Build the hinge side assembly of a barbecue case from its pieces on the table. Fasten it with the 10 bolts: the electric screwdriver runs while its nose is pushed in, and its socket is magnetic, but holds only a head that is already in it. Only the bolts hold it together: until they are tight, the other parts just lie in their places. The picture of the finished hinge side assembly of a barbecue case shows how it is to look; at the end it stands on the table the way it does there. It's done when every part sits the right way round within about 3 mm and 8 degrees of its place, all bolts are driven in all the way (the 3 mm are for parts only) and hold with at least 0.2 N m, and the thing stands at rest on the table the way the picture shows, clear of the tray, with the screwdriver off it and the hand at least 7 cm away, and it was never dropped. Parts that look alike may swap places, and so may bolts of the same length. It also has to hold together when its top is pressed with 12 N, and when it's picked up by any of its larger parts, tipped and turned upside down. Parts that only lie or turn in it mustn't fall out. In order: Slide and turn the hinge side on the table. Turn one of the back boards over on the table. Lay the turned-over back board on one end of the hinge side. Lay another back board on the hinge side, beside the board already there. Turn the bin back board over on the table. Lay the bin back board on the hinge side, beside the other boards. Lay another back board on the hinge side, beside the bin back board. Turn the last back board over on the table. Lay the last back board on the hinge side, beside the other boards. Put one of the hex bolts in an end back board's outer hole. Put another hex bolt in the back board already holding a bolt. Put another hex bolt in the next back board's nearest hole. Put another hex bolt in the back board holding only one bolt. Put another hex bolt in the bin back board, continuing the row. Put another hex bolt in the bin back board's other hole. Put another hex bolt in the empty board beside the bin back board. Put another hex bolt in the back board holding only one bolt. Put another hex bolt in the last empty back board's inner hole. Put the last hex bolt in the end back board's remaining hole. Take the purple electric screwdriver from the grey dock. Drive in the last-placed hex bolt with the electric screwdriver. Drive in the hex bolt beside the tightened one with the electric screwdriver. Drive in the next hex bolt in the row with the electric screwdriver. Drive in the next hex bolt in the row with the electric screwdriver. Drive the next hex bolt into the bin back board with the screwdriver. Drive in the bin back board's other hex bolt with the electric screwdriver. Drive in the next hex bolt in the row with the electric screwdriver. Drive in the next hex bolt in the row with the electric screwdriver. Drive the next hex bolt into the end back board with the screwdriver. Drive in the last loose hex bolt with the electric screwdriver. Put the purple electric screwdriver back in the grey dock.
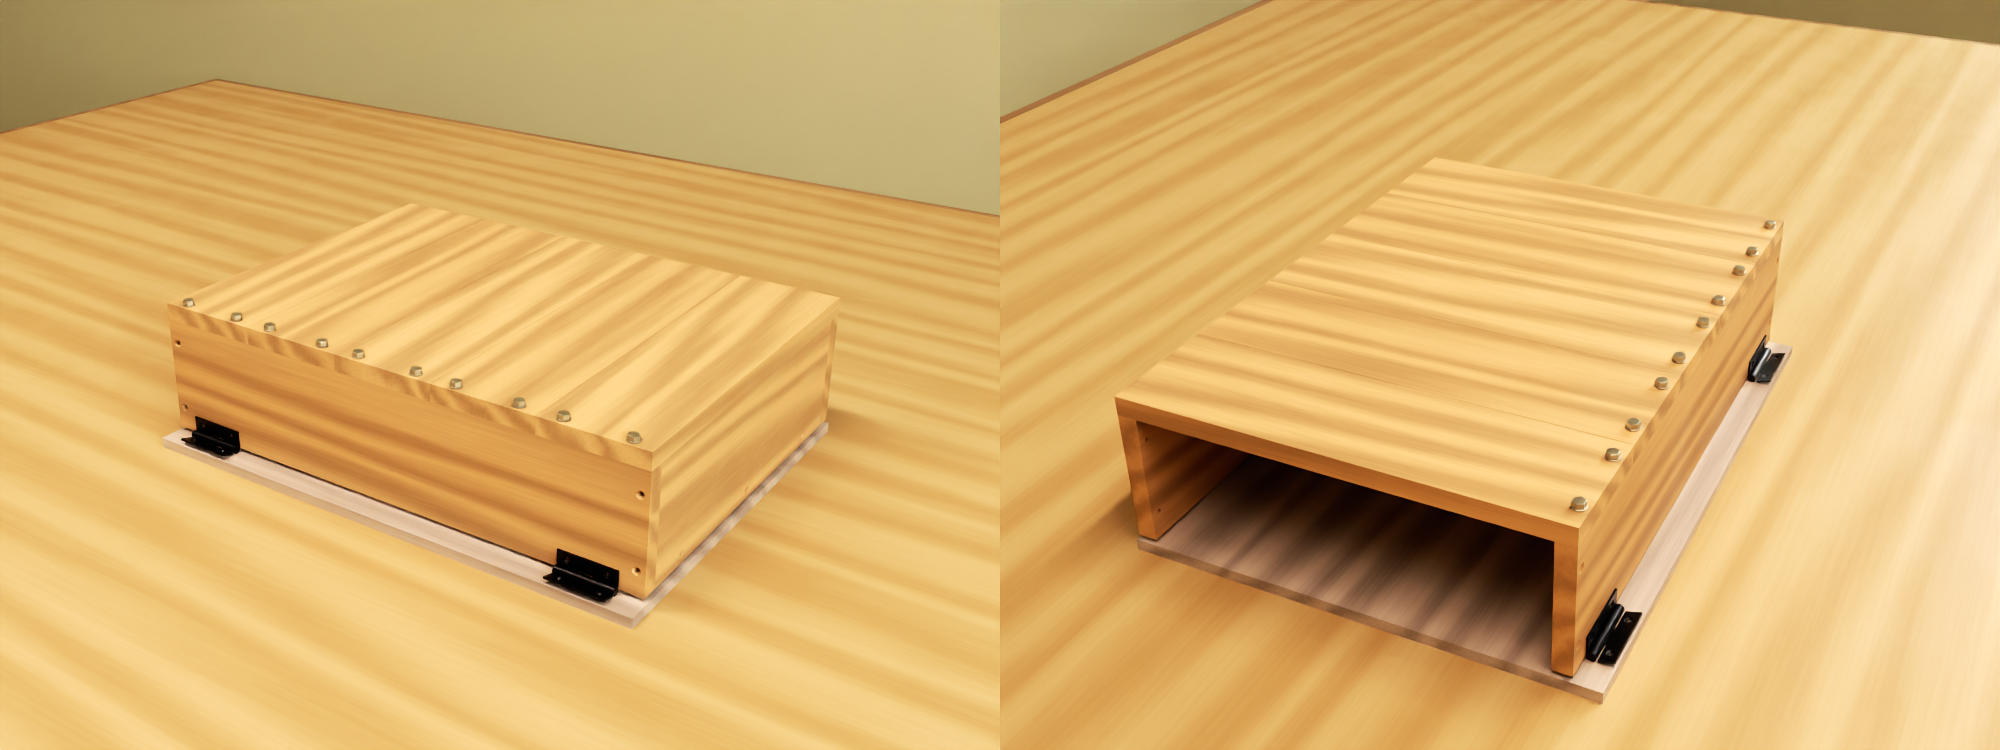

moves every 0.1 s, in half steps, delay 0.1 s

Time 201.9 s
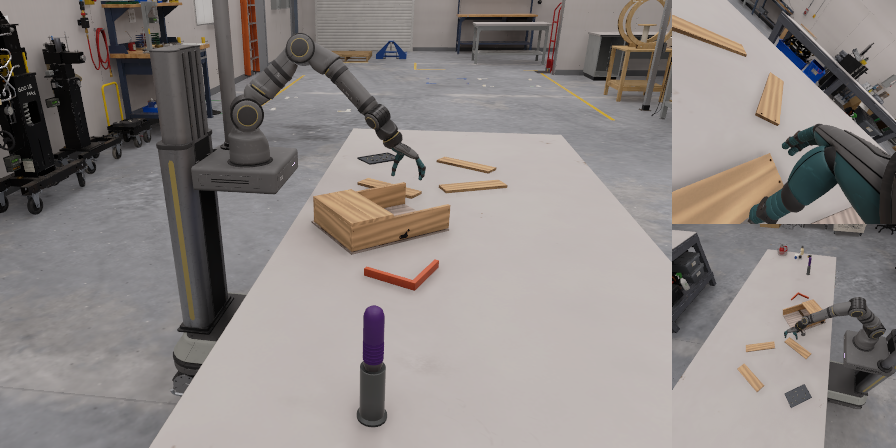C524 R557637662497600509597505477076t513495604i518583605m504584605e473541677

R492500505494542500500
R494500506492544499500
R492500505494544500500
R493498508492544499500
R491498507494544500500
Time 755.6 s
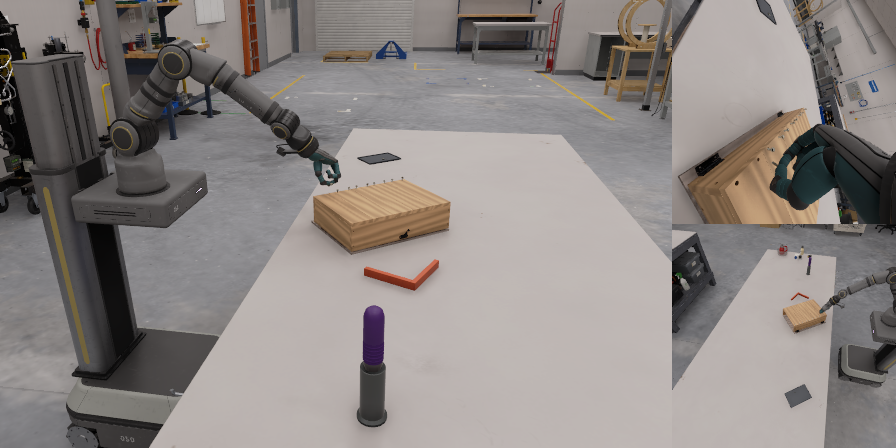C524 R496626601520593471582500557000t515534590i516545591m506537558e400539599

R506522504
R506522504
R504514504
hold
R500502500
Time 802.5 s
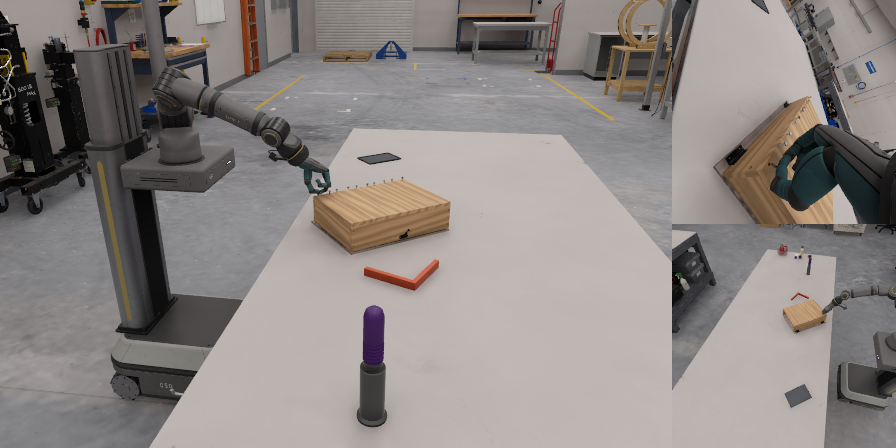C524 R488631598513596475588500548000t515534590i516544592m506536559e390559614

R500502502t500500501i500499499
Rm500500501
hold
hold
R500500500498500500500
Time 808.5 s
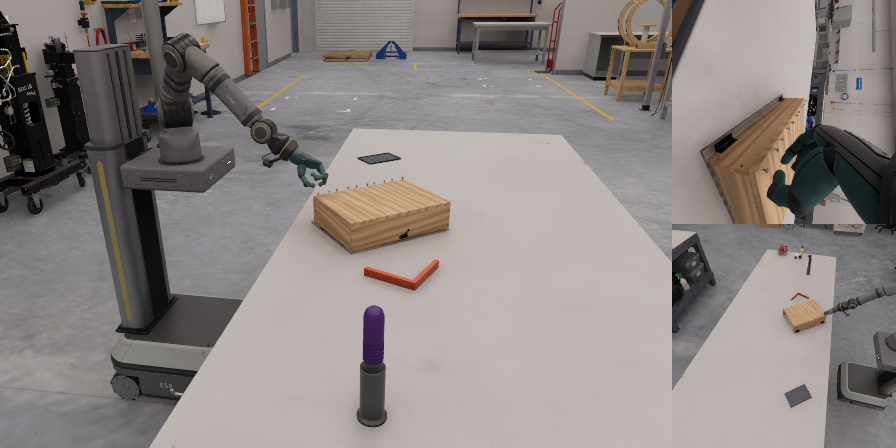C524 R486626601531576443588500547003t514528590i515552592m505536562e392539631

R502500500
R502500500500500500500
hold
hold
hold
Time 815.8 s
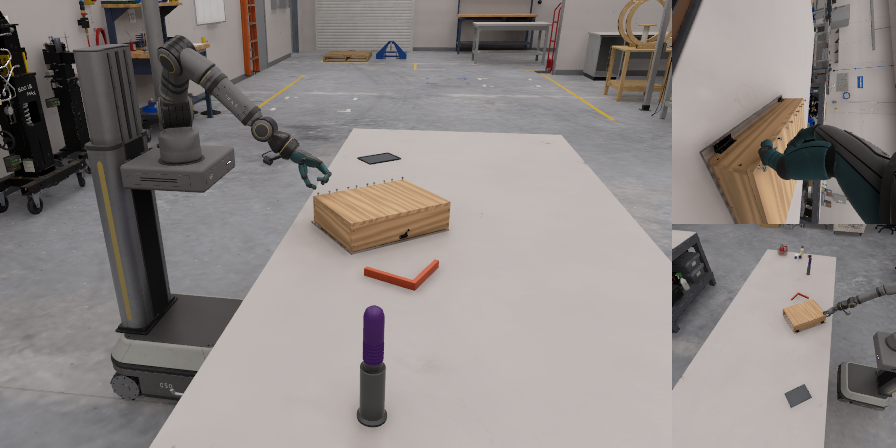C524 R486626601530578445588500547000t552551586i517561590m504552586e391539629

Rt498522486m500513504
Rt498507495m500507502
Rt497503497i500501500
Rt498501499
R501498492498502500500m500501500
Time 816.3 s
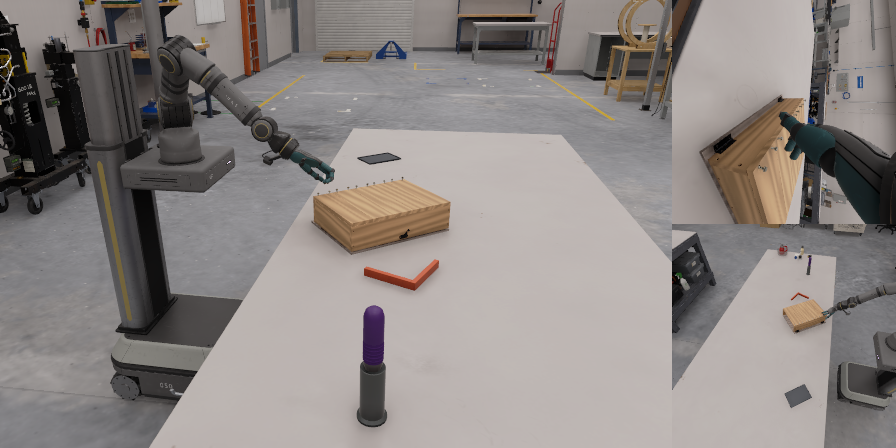C524 R486626601530578445588500547000t555580567i520568588m504570594e391539629

R500492470494506498500
R500484444488512497500
R501478418482518495500
R500472402478524493500
R501468392474526492500
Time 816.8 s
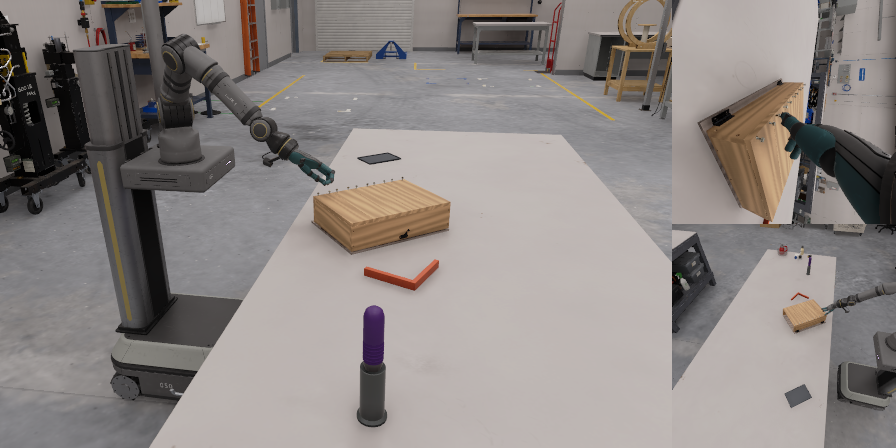C524 R486623590527573437592501540000t554580567i519568588m504571594e393539631

R501464388474526492500
R503464388472526492500
R503468390474526492500
R503470398474524492500
R500476410478522493500
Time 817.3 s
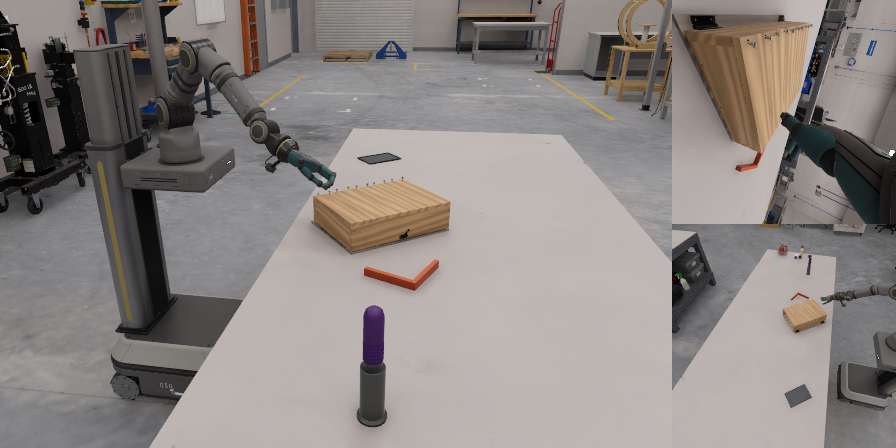C524 R486616564516557420598501520000t554580567i519568588m504571594e403540636

R499478424480518495500
R500484440484514495500
R500490464
R499496484496504500500
hold
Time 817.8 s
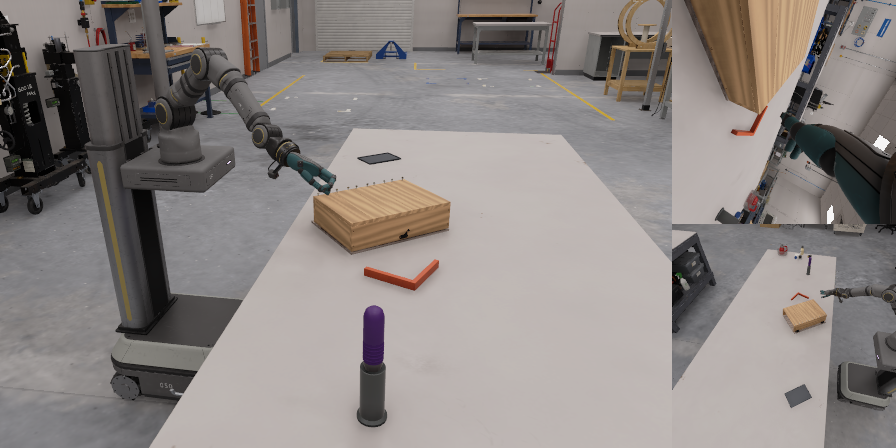C524 R486612550508547412600500509000t554580567i519568588m504571594e410546636

hold
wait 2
B500499500
B502495500
R500500500 B505489500
B508481500
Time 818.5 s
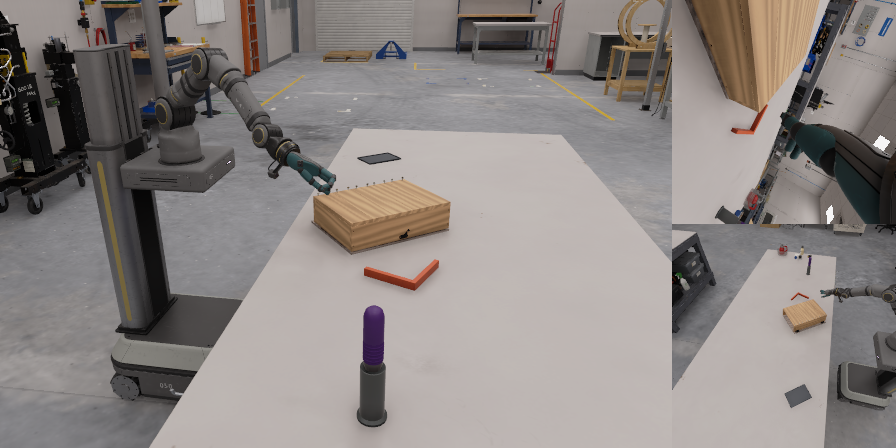C524 R486611549508547412600500509000t554580567i519568588m504571594e411546636

B511473500
B513466500
B516460500
B519454501
B521448501
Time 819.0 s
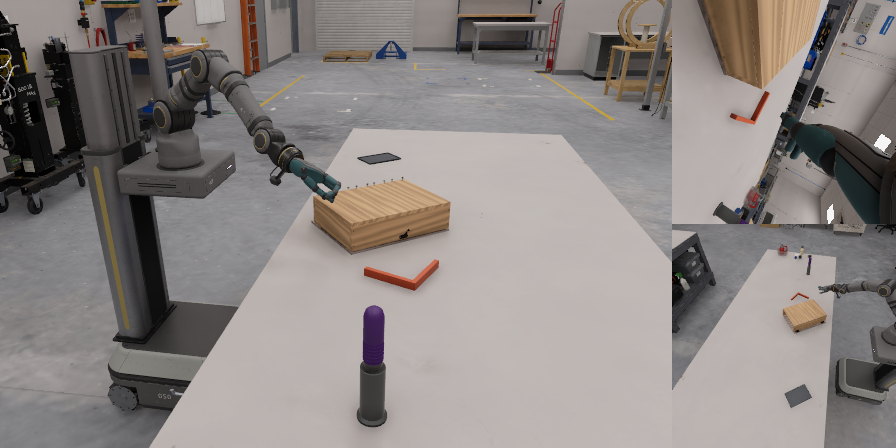C524 R489611534508547412600500509000t554580567i519568588m504571594e414546621

B523443500
B525439500
B526435500
B527433500
B528431500
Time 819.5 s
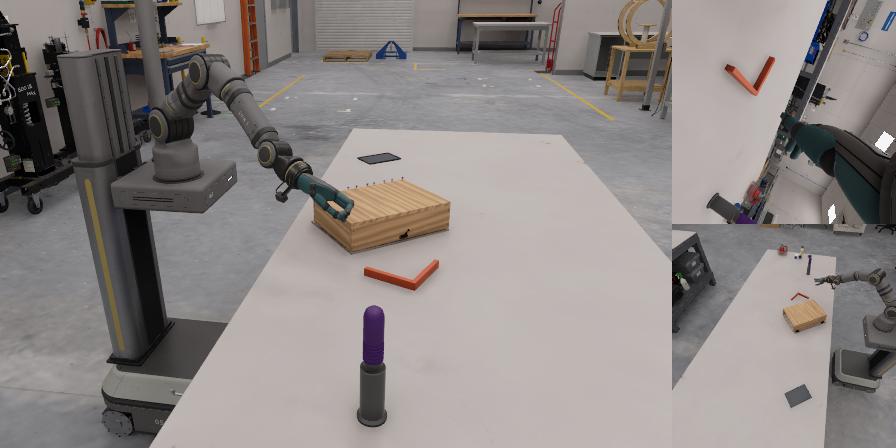C524 R496611502508547412600500509000t554580567i519568588m504571594e421546589

B528431501
B528431501
B528431500
B527433500
B526435501
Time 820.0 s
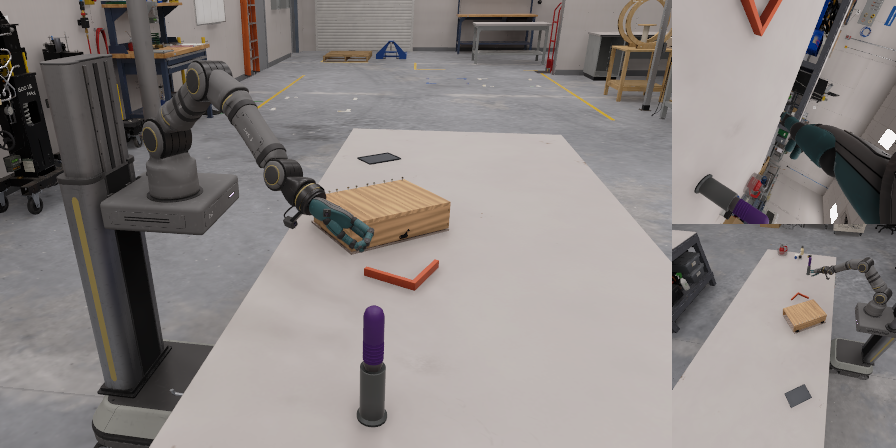C524 R505611464508547412600500509000t554580567i519568588m504571594e430546551

B524439501
B523443500
B521448500
B519453500
B516460500
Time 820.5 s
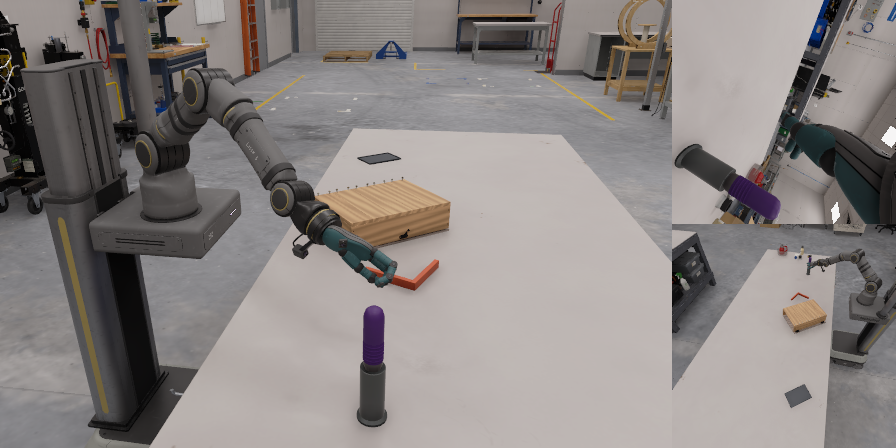C524 R512612432508547412600500509000t554580567i519568588m504571594e437546519

B514466500
B511473500
B508480500
B505488500
hold
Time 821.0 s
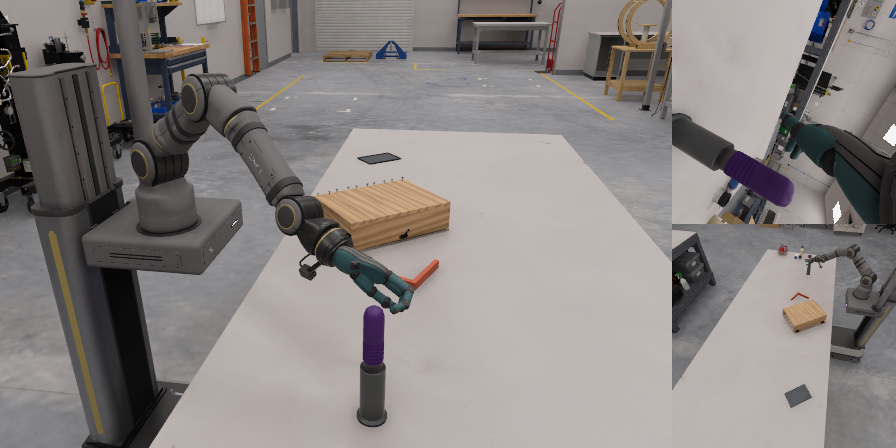C524 R516612414508547412600500509000t554580567i519568588m504571594e441546501

hold
hold
hold
hold
hold
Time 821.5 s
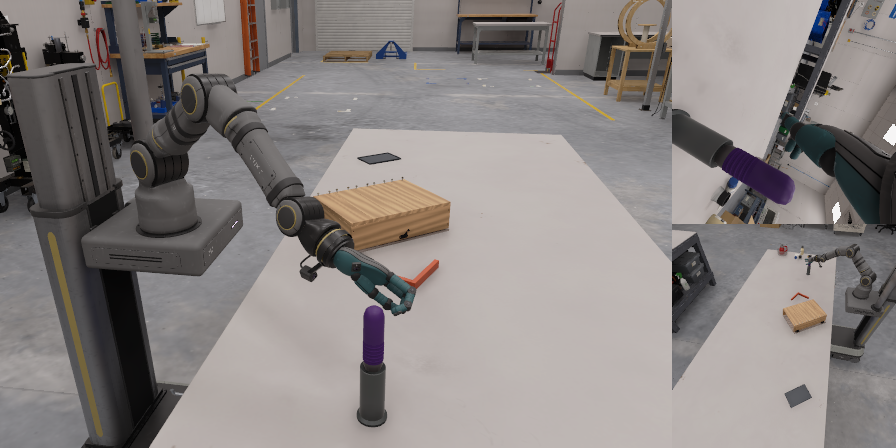C524 R516612413508547412600500509000t554580567i519568588m504571594e441546500

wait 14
R500500498
R499508486
R498516472
R497522460
R497522458
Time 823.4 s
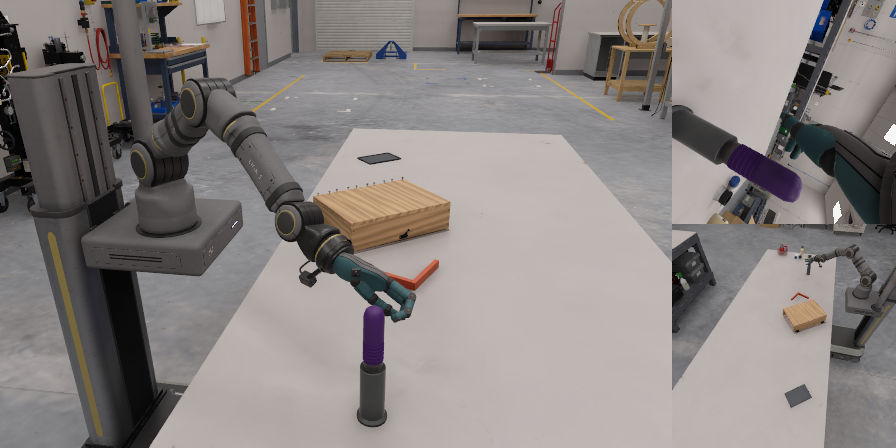C524 R516613410508547412600500509000t554580567i519568588m504571594e441548498

R497524456500502500500
R497524458
R490520465
R482512475
R473502488
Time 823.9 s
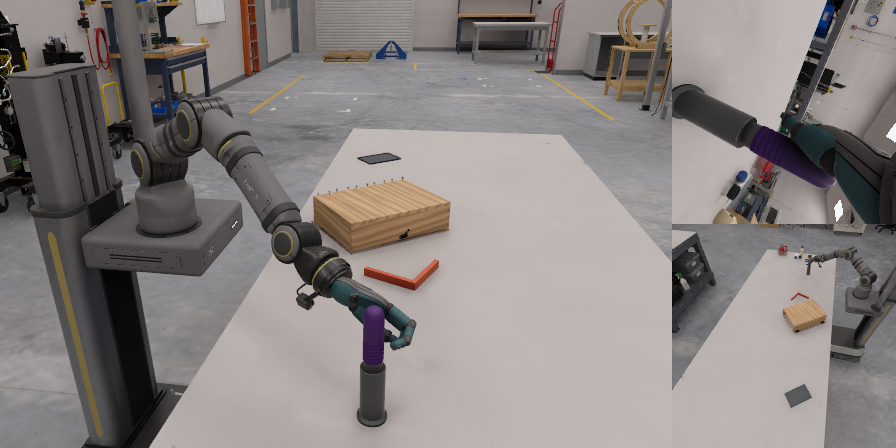C524 R515618401507547412600500508000t554580567i519568588m504571594e440556491

R470498498
R480496503
R490498501
Rt500501500
hold
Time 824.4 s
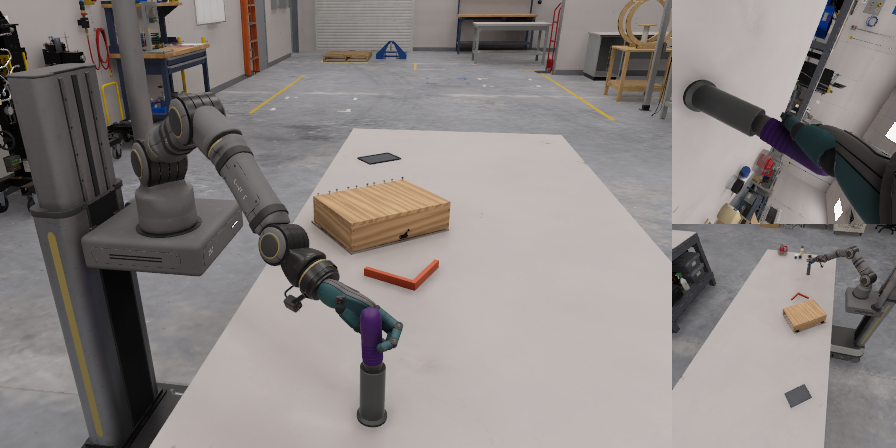C524 R510618400507547412600500508000t554580567i519568588m504571594e437554490

hold
hold
Ri500498499m500498499
Ri500489494m500488493
hold
Ri500501501m500489493
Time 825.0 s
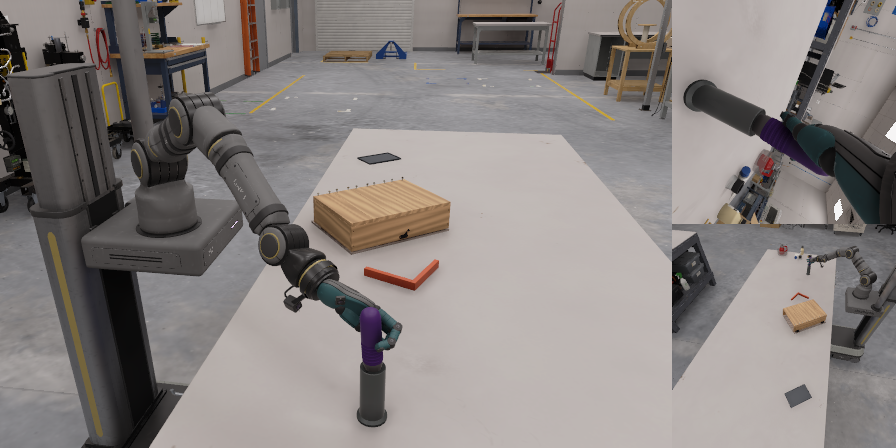C524 R510618400507547412600500508000t554581567i519563586m504564590e437554490

Rt500499500m500490492
Rm500491491
Ri500496497m500498498
Ri500494496m500498497
Ri500493495m500497497
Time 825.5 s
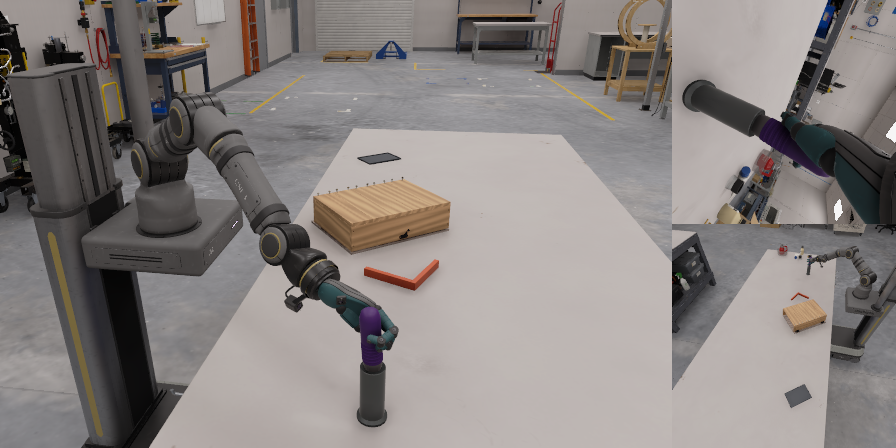C524 R510618400507547412600500508000t554580566i519564586m504553581e438554490

Ri500493496m500496495
R502498500i500492495m500496495
R514494497496498504500m500496495
R522486495494498506500i499493495m500497495
R524470496496500506500t500500501m500497495
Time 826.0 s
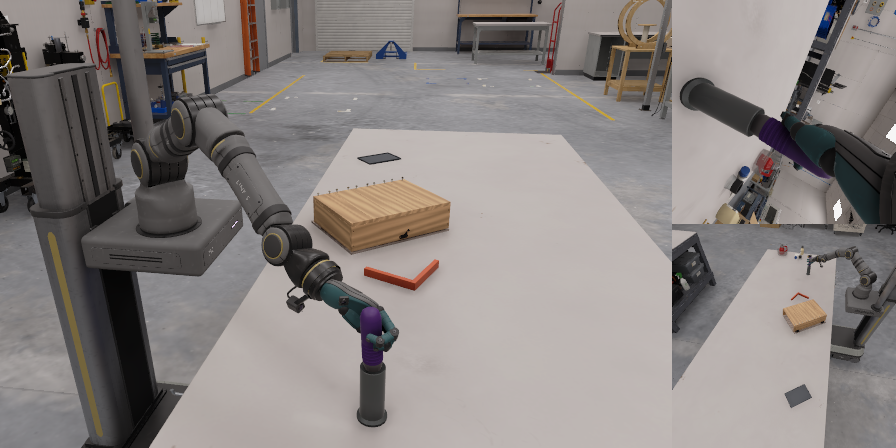C524 R512618400507546411600502509000t555580566i519557584m504548577e438554490

R518458497498500504500i500495496m500497495
R508448499i500495496m500497495
R502444500m500497495
R500440502i500495496m500497495
R500442502m500497495
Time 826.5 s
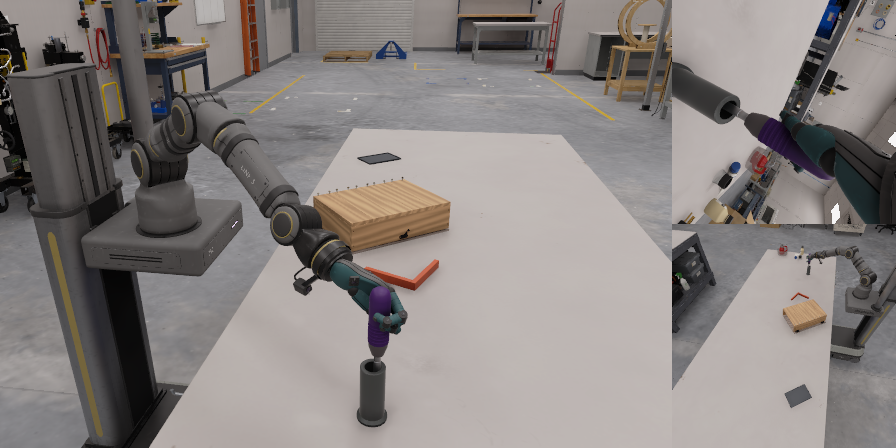C524 R515608399506544411600504509000t556580566i519553582m504544575e438553491

R500442500i500495496m500497495
R500444502m500498494
R500444502i500495496m500498494
R500444502i500496495m500498494
R500448500i499496495m500498494
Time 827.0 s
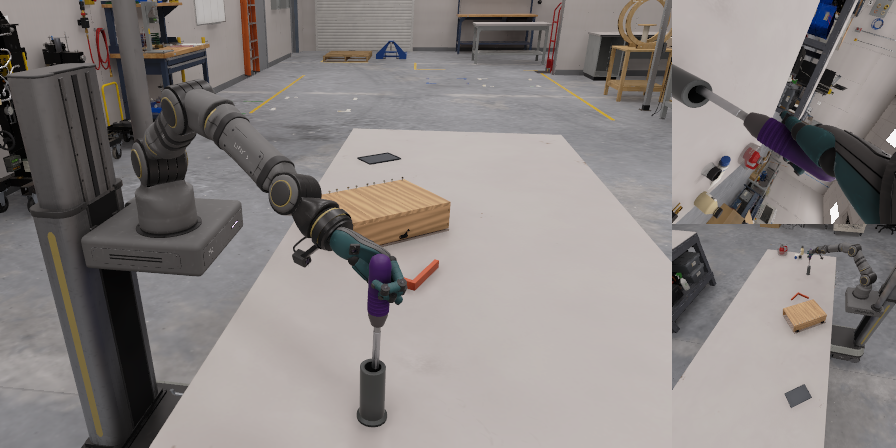C524 R515596399506544410600504509000t556580566i519549582m504540574e434549491

R500458502i499496495m500498494
R500474502i500496495m500498494
Ri500496495m500498494
Ri500496495m500498493
Ri500496495
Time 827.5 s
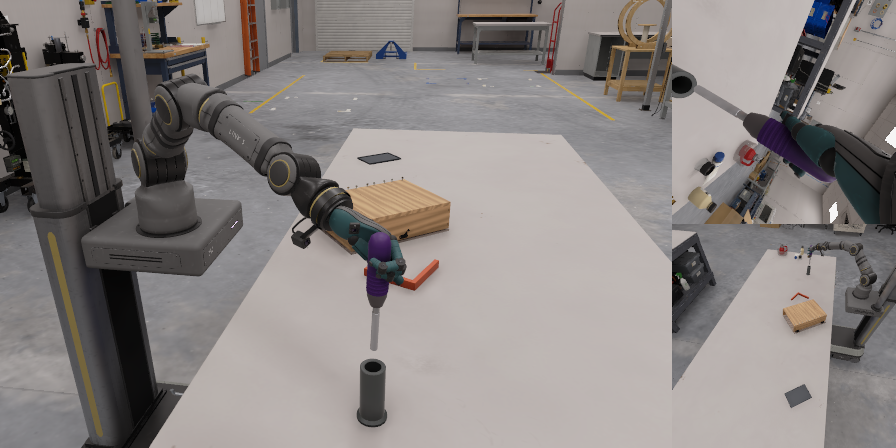C524 R515589399506544411600504509000t555580566i518546581m504537572e432547491

Ri501496495m500499493
Ri501496495m500499493
Rm500499493
Ri500496494m500499493
Ri500496494m500499493
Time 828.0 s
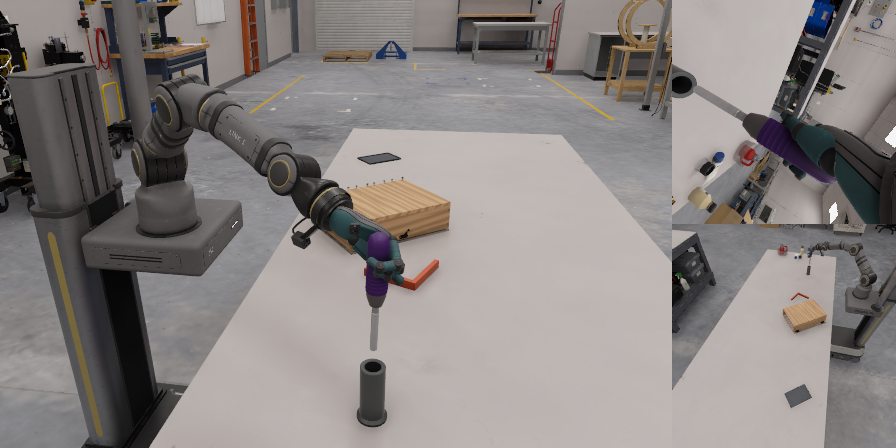C524 R515589399506544411600504509000t555581566i518543580m504534570e432547491

Rm500499493
Ri500496494m500499493
Rm500500492
Ri500497494m500500492
Ri500497493m500500492
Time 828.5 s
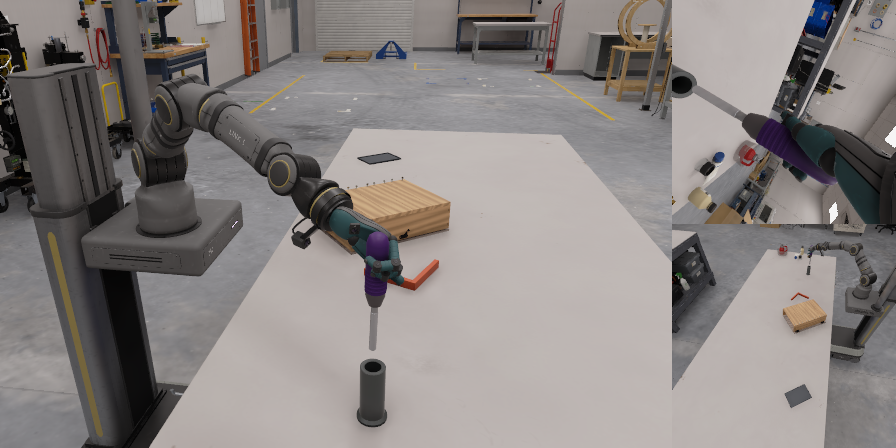C524 R515589399506544411600504509000t555581566i518539579m505532568e432547491

Ri500497493
Ri500497493m500500492
Ri500497493
Ri500497493m500500492
Ri500497493
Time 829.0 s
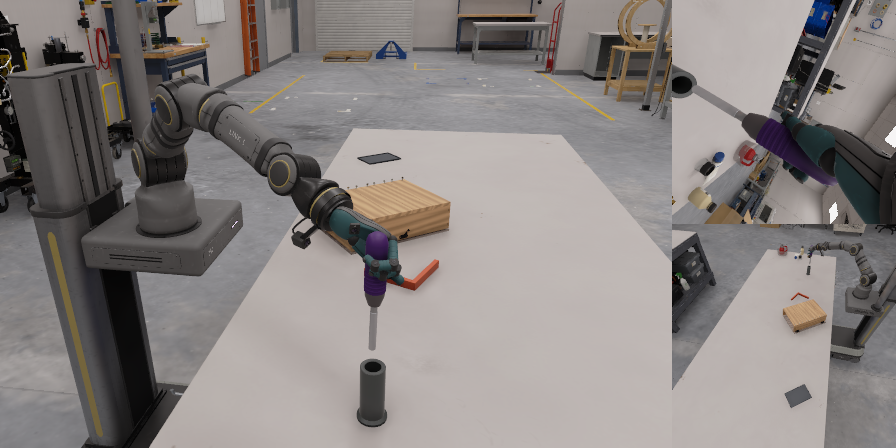C524 R515589399506544411600504509000t555581566i518537577m505530566e432547491

Rm500500492
Ri500497493
Rm500501492
Ri500497493
Rm500501492
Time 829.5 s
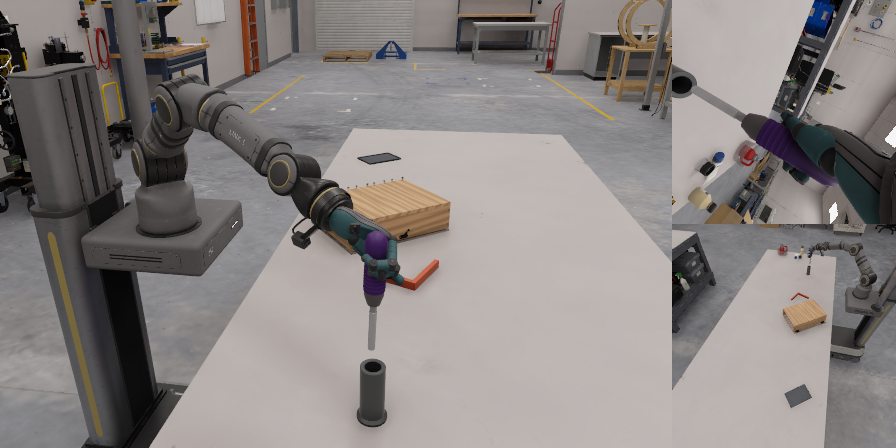C524 R515589399506544411600504509000t554581566i518536576m505528564e432547491

Ri500497493
hold
Ri500497492m499501492
hold
Rm500501492
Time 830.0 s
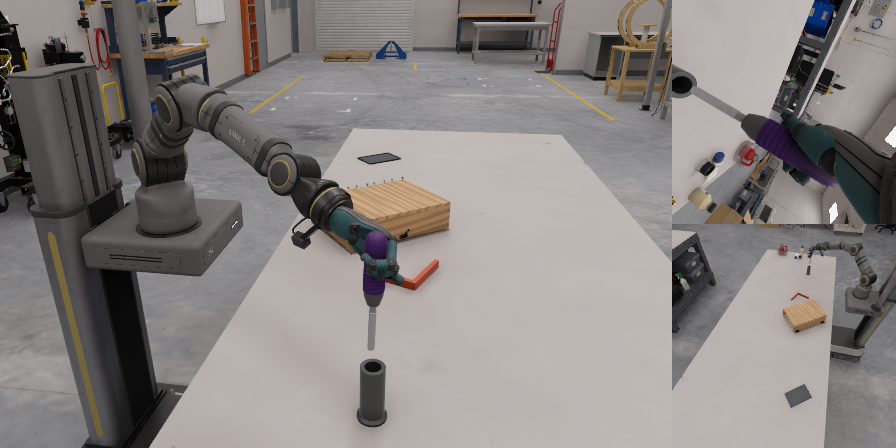C524 R515589399506544411600504509000t554581566i518534576m505527563e432547491

Rm500501492
hold
Ri500498492m500502491
hold
Ri500498492
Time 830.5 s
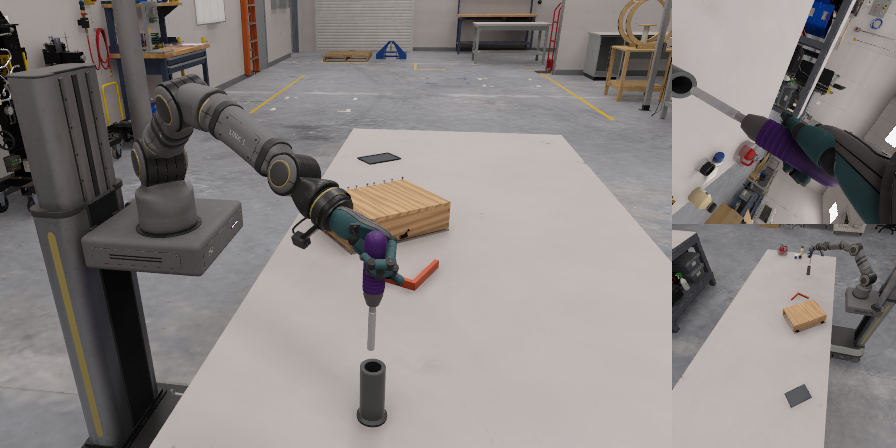C524 R515589399506544411600504509000t554581566i518533575m505526562e432547491

R495496508500498500500m499502491
R486494527500494500500i500498492
R473494550500490498500
R461498574498484498500
R454504589498482498500i500498492
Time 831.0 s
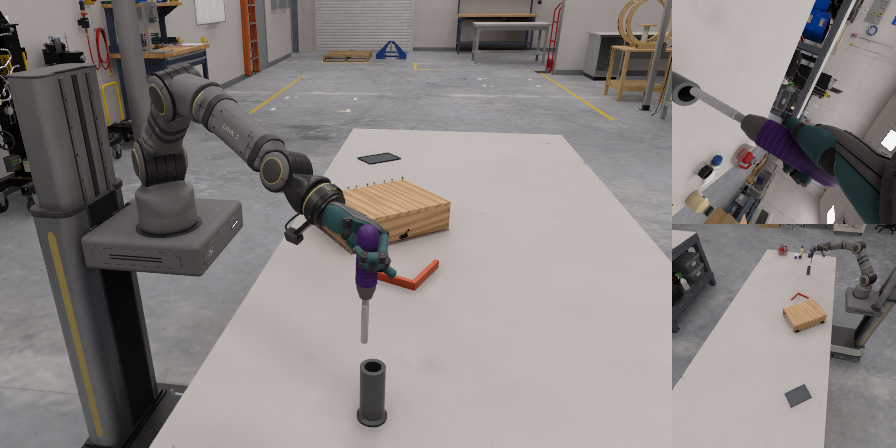C524 R512589405510544411599504513000t554581566i518533575m504526562e429542493

R450508597498480500500
R449508599500480500500
R452510593500480500500m500502491
R456512585500482498500
R463512572500484498500
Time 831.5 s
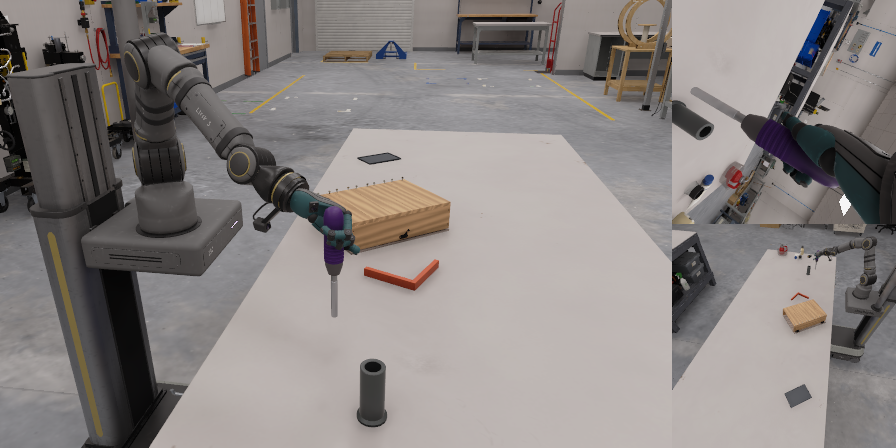C524 R501590426524541412596503528000t554581566i517532575m504525561e416530504

R470510556500488500500i500498492
R484504533
hold
hold
hold
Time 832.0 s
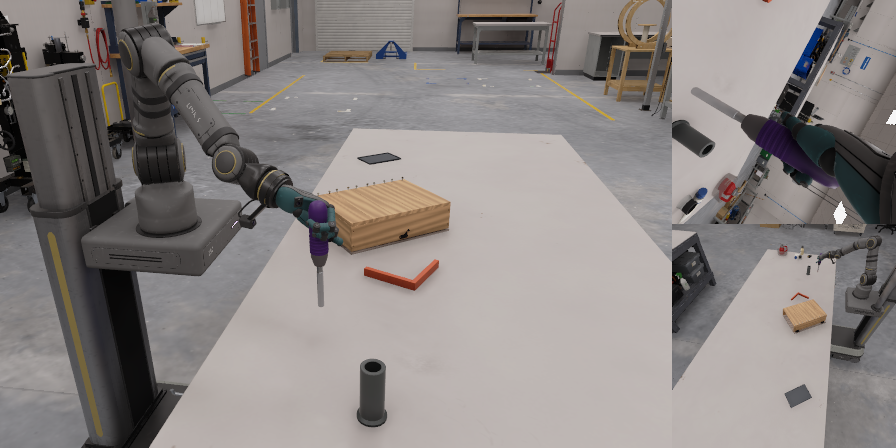C524 R497592435530541414594503534000t554581566i517532574m505525561e412525511

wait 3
B499503500
B498509500
B496517500
B495524500
B493531500
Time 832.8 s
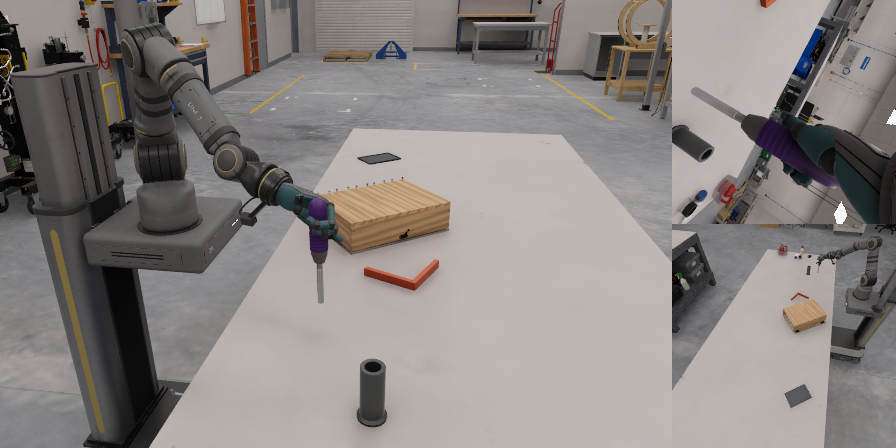C524 R497592440530541414594503534000t554581566i517532574m505525561e411525514

B492537500
B490544500
B489550500
B487555500
B487559500
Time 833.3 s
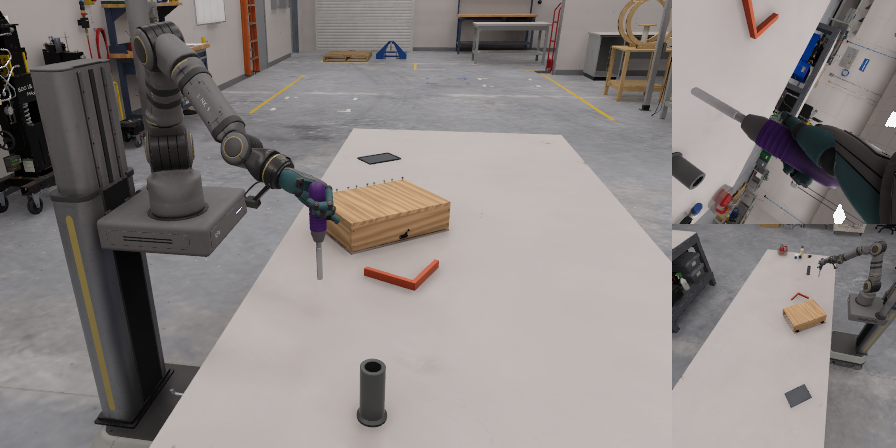C524 R495592462530541414594503534000t554581566i517532574m505525561e410525535

B486564500
B485567500
B484570500
B484572500
B484574500
